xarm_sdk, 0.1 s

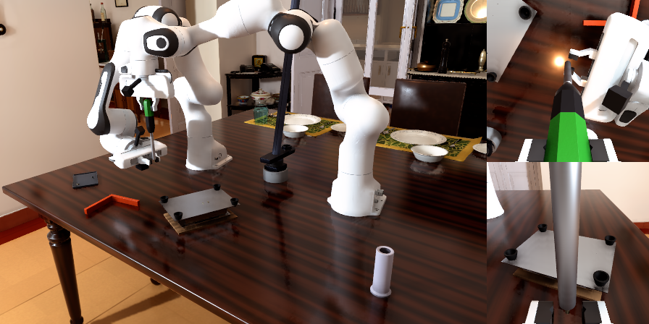R 420 -238 155, 3 99 -11, 100 -3 0, 20. L 418 -229 348, 2 1 -100, 23 -97 -1, 28. Camera 1250 854 632, -73 -59 -35, -63 78 -2
right.set_servo_cartesian([420.4, -237.7, 155.4, -179.2, -83.9, 87.3])
right.set_gripper_position(211)
left.set_servo_cartesian([418.5, -229.2, 348.1, -179.6, -1.5, 13.0])
left.set_gripper_position(298)

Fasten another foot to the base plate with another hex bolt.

right.set_servo_cartesian([419.8, -242.7, 155.4, -178.6, -83.9, 86.7])
left.set_servo_cartesian([418.5, -228.2, 356.1, -179.7, -1.5, 13.0])
left.set_gripper_position(0)
